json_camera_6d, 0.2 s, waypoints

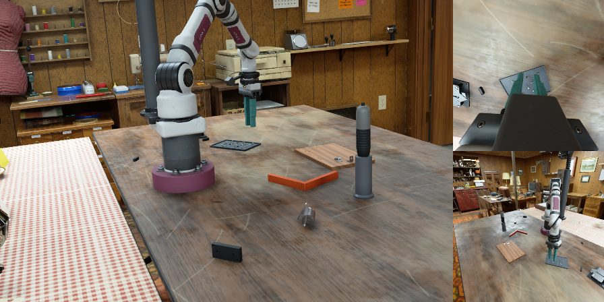R 82 -97 1873, 4 96 27, 48 22 -85, 22. Camera 450, -7 -97 -25
{"arm": {"position": [0.082, -0.097, 1.873], "rotation": [0.875, -0.161, 0.457, 0.483, 0.216, -0.849], "gripper": 0.022}}

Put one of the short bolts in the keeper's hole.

{"arm": {"position": [0.076, -0.094, 1.883], "rotation": [0.842, -0.190, 0.505, 0.536, 0.185, -0.824], "gripper": 0.022}}
